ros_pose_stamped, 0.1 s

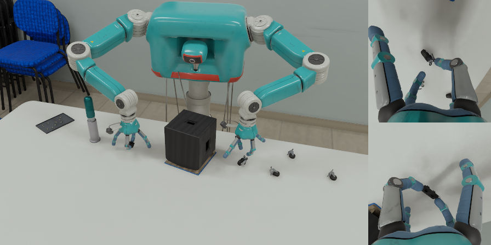R 433 -216 787, 1 0 -100, -100 -5 -1, 34, tips 0 -25 111, 75 0 121, 0 23 111, -75 0 121. L 441 250 828, 0 0 -100, -74 -67 0, 30, tips 0 22 123, 95 0 110, 0 -21 123, -95 0 110. Base. Camera 1586 237 1693, -82 -16 -55, -19 98 -1
right_pose: {position: {x: 0.4328, y: -0.2155, z: 0.7874}, orientation: {x: -0.726, y: 0.688, z: -0.001, w: 0.003}}
right_gripper: {position: 0.0341}
right_thumb: {thumb_x: 0.0000, thumb_y: -0.0246, thumb_z: 0.1112}
right_index: {index_x: 0.0754, index_y: 0.0000, index_z: 0.1215}
right_middle: {middle_x: 0.0000, middle_y: 0.0229, middle_z: 0.1113}
right_ring: {ring_x: -0.0754, ring_y: 0.0000, ring_z: 0.1215}
left_pose: {position: {x: 0.4414, y: 0.2500, z: 0.8276}, orientation: {x: -0.913, y: 0.407, z: 0.001, w: 0.001}}
left_gripper: {position: 0.0298}
left_thumb: {thumb_x: 0.0000, thumb_y: 0.0218, thumb_z: 0.1231}
left_index: {index_x: 0.0948, index_y: 0.0000, index_z: 0.1099}
left_middle: {middle_x: 0.0000, middle_y: -0.0215, middle_z: 0.1230}
left_ring: {ring_x: -0.0946, ring_y: 0.0000, ring_z: 0.1101}
base: {forward: 0.0000, left: 0.0000, turn_left: 0.000}

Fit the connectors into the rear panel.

right_gripper: {position: 0.0192}
right_thumb: {thumb_x: 0.0000, thumb_y: -0.0196, thumb_z: 0.1092}
right_index: {index_x: 0.0750, index_y: 0.0000, index_z: 0.1217}
right_middle: {middle_x: 0.0000, middle_y: 0.0140, middle_z: 0.1071}
right_ring: {ring_x: -0.0750, ring_y: 0.0000, ring_z: 0.1217}
left_gripper: {position: 0.0300}
left_thumb: {thumb_x: 0.0000, thumb_y: 0.0212, thumb_z: 0.1228}
left_index: {index_x: 0.0968, index_y: 0.0000, index_z: 0.1079}
left_middle: {middle_x: 0.0000, middle_y: -0.0214, middle_z: 0.1232}
left_ring: {ring_x: -0.0965, ring_y: 0.0000, ring_z: 0.1081}
base: {forward: 0.0001, left: 0.0000, turn_left: 0.000}
